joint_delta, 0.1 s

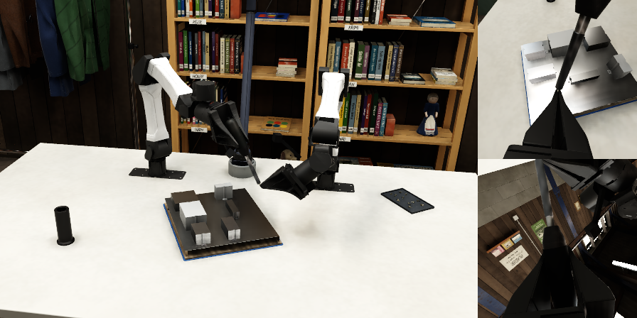R joints 48 -10 127 -29 96 14, 375 42 269, 74 67 2, -66 71 24, 33. L joints 6 5 115 40 43 103, 393 112 153, 17 -75 -64, -98 -6 -19, 1. Camera 1689 208 791, -91 -12 -40, -14 99 2

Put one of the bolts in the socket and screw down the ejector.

R518501492517557524490 L502474538449506535499
